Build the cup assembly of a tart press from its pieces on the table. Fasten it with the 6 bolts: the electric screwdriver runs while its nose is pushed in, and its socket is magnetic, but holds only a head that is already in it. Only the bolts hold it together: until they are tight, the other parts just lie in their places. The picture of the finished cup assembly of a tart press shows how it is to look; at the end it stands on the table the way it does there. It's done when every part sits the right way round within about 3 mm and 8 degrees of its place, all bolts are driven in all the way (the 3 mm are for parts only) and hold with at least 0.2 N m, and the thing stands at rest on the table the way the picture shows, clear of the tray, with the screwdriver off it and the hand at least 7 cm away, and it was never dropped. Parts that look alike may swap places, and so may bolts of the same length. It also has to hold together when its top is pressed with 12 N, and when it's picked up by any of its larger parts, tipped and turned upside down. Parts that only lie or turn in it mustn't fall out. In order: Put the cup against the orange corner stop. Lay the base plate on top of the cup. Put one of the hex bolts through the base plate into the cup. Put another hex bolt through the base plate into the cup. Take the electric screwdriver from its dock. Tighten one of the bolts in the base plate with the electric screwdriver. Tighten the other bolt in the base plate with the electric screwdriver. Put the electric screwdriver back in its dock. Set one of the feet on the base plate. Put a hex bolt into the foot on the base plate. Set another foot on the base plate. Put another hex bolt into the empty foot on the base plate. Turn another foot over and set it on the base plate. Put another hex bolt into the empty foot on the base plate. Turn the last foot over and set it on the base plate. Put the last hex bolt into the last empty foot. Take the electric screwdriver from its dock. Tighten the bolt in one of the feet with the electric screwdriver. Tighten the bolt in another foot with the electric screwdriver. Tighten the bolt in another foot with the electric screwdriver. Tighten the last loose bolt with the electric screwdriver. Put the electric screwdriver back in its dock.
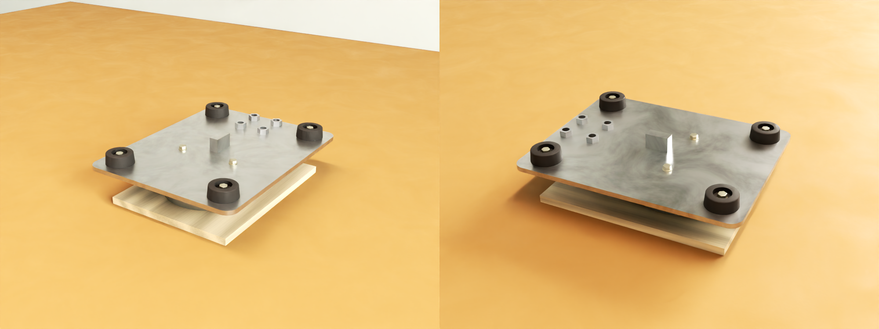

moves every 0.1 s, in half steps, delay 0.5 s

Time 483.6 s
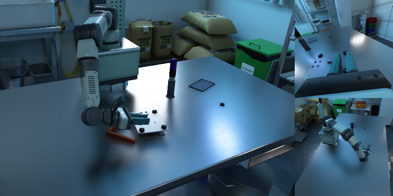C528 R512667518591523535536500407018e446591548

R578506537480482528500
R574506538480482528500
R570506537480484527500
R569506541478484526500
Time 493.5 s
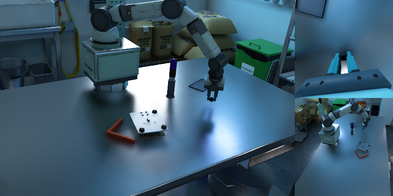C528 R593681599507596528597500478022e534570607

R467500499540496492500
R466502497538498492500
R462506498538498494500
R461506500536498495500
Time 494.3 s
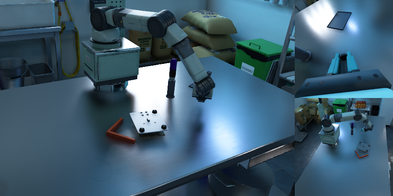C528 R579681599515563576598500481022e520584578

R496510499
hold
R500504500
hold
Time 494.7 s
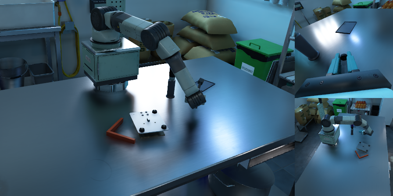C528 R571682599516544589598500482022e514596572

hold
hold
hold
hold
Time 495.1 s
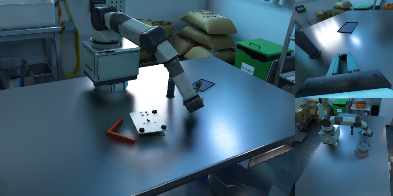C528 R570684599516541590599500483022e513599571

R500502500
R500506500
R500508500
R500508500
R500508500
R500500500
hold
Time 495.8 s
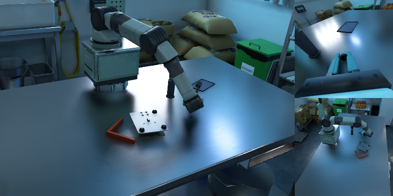C528 R570685599516541590599500483022e513599571

hold
hold
hold
hold
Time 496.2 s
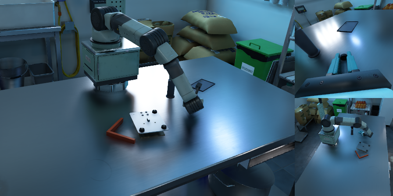C528 R570686598516541590599500483022e513601572

hold
R500500500502500500515
R500500500502500500505
hold
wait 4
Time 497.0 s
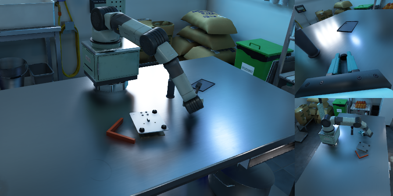C528 R570686599516541590599500483022e513600572

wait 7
R500500500500500500517
R500496500
R502490500
R502484502
R501478506498500500500
R501484506487500501500
R501494504477500503500
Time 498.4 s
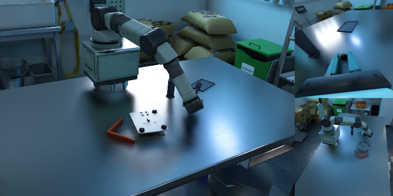C528 R570686599516541590599500483027e513601572

R499500504470500506500
R500500502464500507500
R500500502462498506500
R502500502462498506500
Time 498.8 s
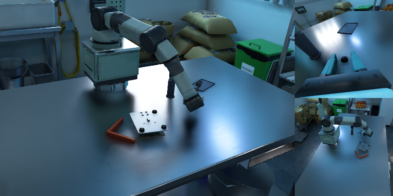C528 R570683599516541590599500483044e513597571

R500502502462500506500
R500502502462500506500
R502502502462500506500
R502502500464500507500
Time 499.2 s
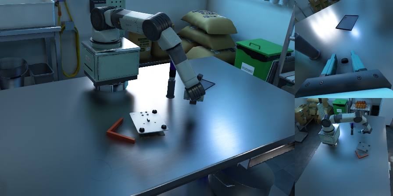C528 R570682600514560579598500483044e516582575

R500502502462500506500
R500502502462500506500
R500504502462500506500
R500504500462500506500
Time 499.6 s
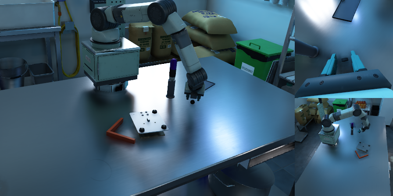C528 R570682601510581558599500483044e521568585

R500502500462500506500
R500502500462500506500
R500502502462500506500
R500502500462500506500
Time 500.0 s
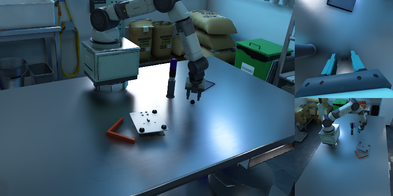C528 R570683601506594533599500483044e526559599

R500502500466500507500
R500502500470500506500
R500500500477500503500
R500500500487500501500
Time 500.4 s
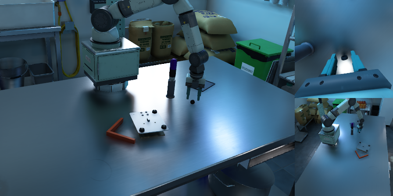C528 R570683601501600505599500483044e533555620

hold
hold
hold
hold
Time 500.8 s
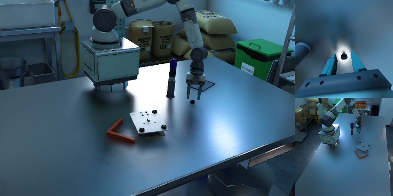C528 R570684601496598480599500483044e537559642

hold
hold
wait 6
R500500500500500500494
R500502500500498500500
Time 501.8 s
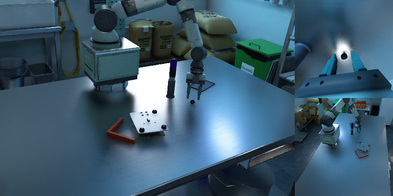C528 R570684601496597475599500483044e537561647

R500504498500496500500
R498508498500496500496
R498510498
R498512500500498500500
R500512500
R500508500
R500506500
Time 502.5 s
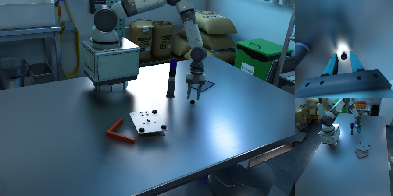C528 R570684601496597474599500485033e537561647

R500504500
R500504498
R500504498
R500506500
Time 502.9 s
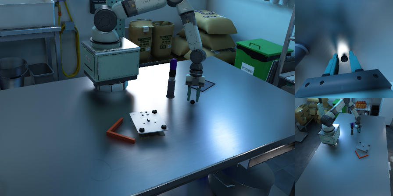C528 R570687601497597474599500486034e538562646

R500506502
R500506502
R500500500
hold
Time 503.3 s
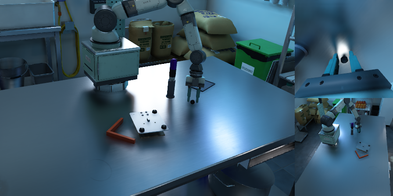C528 R570688601497597474599500486034e538563646

hold
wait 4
R500500500500500500494
hold
hold
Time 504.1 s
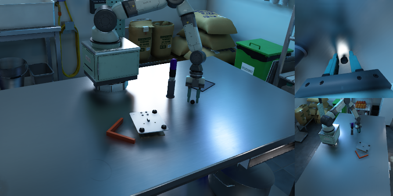C528 R570688601497597474599500486034e538564646

R500500500500500500494
hold
R500500500500500500494
hold
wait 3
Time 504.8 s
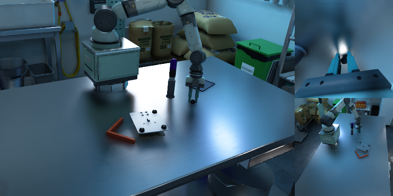C528 R570688601497597474599500486022e538564646

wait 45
R500498500
R500492502
R498484500
R497472495500502500500
R492468488504506501500
R481472476510512500500
R467476461515518497500
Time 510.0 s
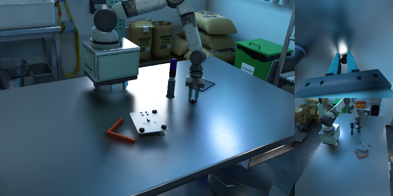C528 R570688601497597474599500486022e538564646

R459478451522522494500
R453478449526526493500
R451478451528526492500
R454480458529522490500
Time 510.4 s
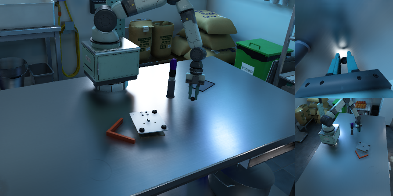C528 R569683600496597476599500484022e537559645

R455482460529522488500
R457482462530522486500
R458486467528522485500
R456488466528522483500
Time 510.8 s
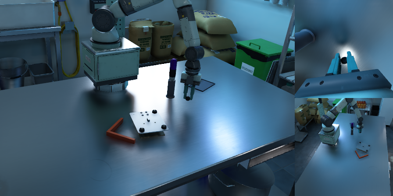C528 R561678590497600491595500468022e531550625

R455490470528520481500
R457490473526520481500
R459492473524520481500
R458492475524518481500
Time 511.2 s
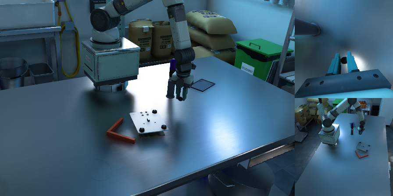C528 R551674581506599512588500453022e518544601

R458494475525518479500
R456494477525520477500
R455494479523520476500
R457494481521520476500
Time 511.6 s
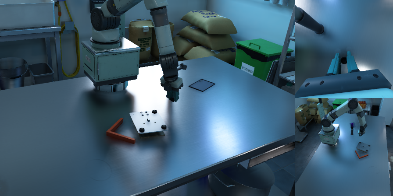C528 R541671574523593529579500439022e500544580

R457496481521520476500
R455496482520520473500
R456496485518520473500
R454496486518522473500
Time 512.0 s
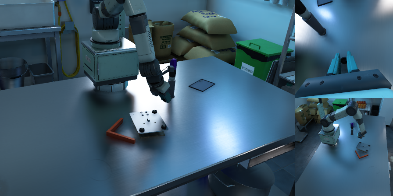C528 R531670569542581541569500428022e480548566

R452498486516522473500
R451500488516522473500
R449502487514522472500
R447502489512524474500
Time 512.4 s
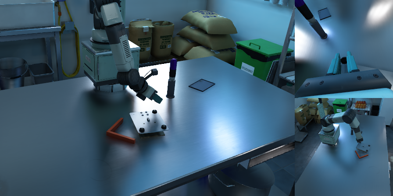C528 R522669565563564544558500418022e460555557

R447504491510524473500
R450506494507524477500
R454508497506522481500
R465508499505516487500
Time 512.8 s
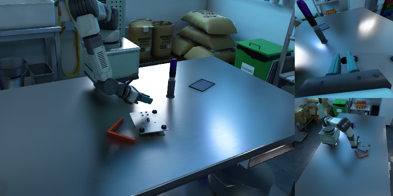C528 R511668562581544539543500410022e440566553

R480512498502508492500
R492514498
R498512500500500500500
R498506500
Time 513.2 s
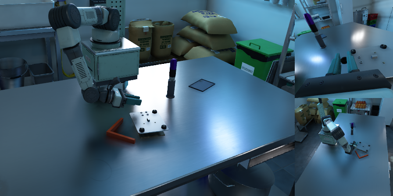C528 R500669560594524525526500403022e420577555

hold
hold
hold
hold
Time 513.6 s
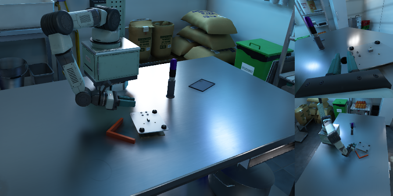C528 R495671560597517518519500402022e413584557

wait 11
R501500496
R502502488
R506502473
R509502457
R509506455
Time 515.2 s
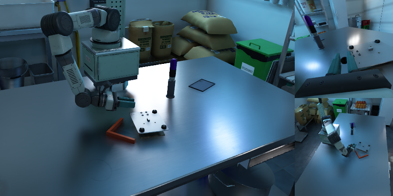C528 R495672560597518518518500402022e413584557

R506514462500502500500
R503514478
R502508492
R500504498
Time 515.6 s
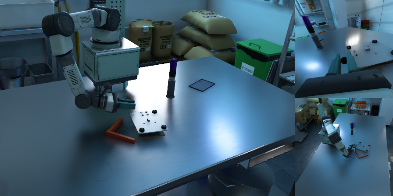C528 R495672555597518518519500402022e415585556

hold
hold
hold
hold
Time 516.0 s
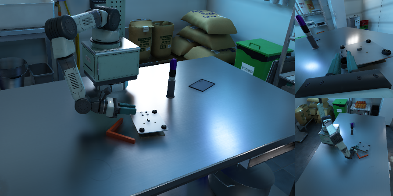C528 R496675549597517518518500402022e418587555

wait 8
R500504500
R500506500
R500508500
R500508500
R500508500
R500500500
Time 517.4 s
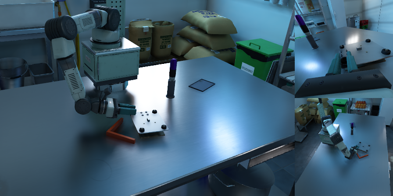C528 R496675549597518518518500402022e418588555

hold
hold
hold
hold
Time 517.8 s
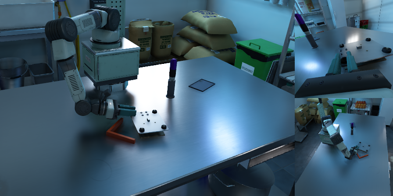C528 R496677549597517518518500402022e418589555

hold
hold
hold
R500500500500500500514
R500500500500500500513
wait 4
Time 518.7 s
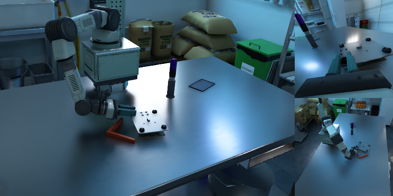C528 R496677549597518518518500402022e418589555

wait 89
R500492500
R500484500
R502474500
R504468501500498500500
R514476501500492502500
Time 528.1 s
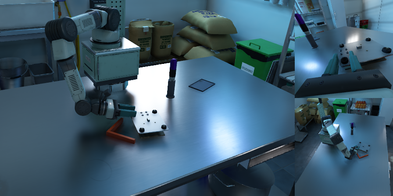C528 R496677549597518518518500402035e418589555

R529488506499486506500
R549498512498478510500
R566500516496472511500
R573502521495468513500
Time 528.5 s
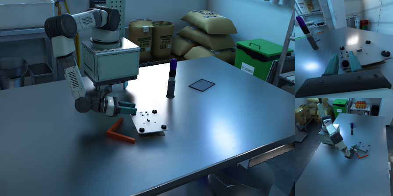C528 R497672549597518518518500402035e418586555

R575502524493466515500
R570502525490468516500
R573502531490468516500
R571502533489468516500
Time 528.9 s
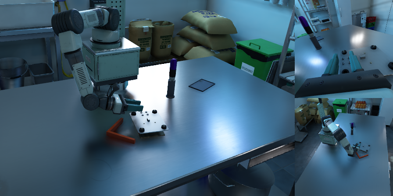C528 R505670551593523530531500405035e425581553

R568504535487470516494
R566502536487470516500
R565502540484470517494
R561504541483470515497
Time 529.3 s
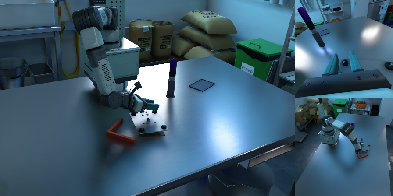C528 R521670556579535550554500416035e446577550

R560504545481470514500
R560504547481470514500
R557504549481470512500
R557506553480472510500
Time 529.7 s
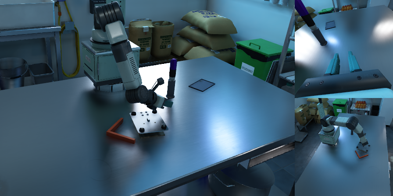C528 R536671564560549563572500431028e467572552

R556506555478472510500
R554506556478470510500
R551506558478470508500
R547506559476472505500
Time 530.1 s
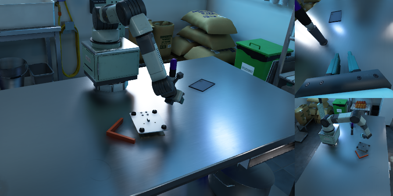C528 R550672574539564566586500449026e488567560

R548506565476472505500
R545508567477472503500
R543508566477470501500
R543506570477470501500
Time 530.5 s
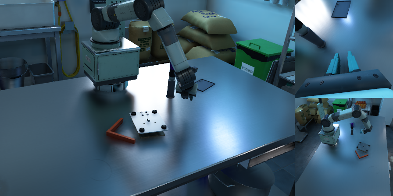C528 R562673586519577561595500469026e505563572

R542506574475470501500
R538508575476470497500
R535510579478470496500
R534510583478470496500
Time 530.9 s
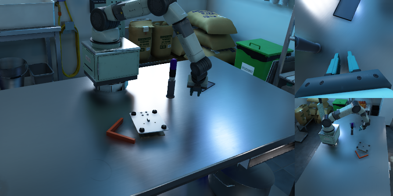C528 R572675600505587549600500491026e520561587

R530510584478470496500
R527510587481468494500
R526510591481468492500
R523510595483468492500
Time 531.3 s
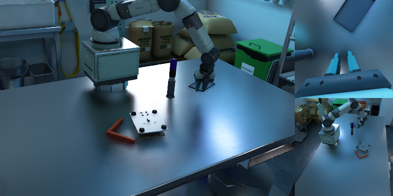C528 R581676616496594533599500514026e530560606

R518512600483468492500
R514512601486468491500
R511512594488468491500
R507512583491472492500
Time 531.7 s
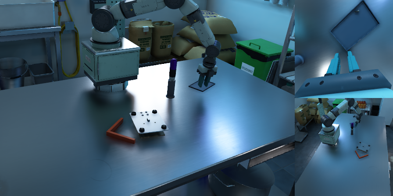C528 R588679635494598517593500537026e536561626

R502512562495480495500
R501514533496490497500
R499516514
R500512502
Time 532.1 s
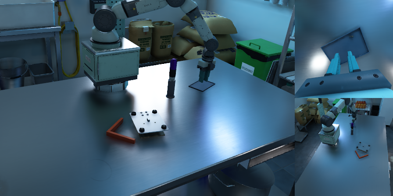C528 R592681656497600504581500559026e538563646

R500506500
hold
R500500500500498500500
hold
